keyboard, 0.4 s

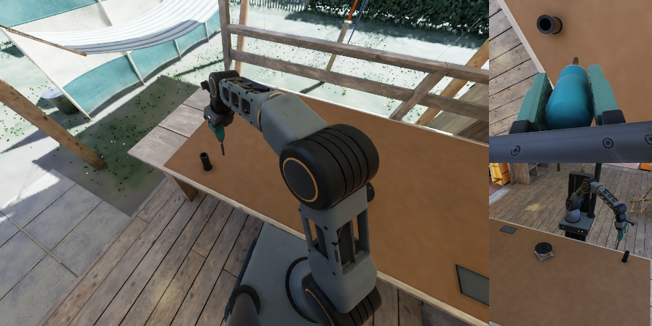R -100 427 460, -25 94 22, 68 1 73, 37. Base. Head 25 56. Camera 736, 0 83 56, 100 0 0

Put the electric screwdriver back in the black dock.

> a74 r5 w10 q6 x10
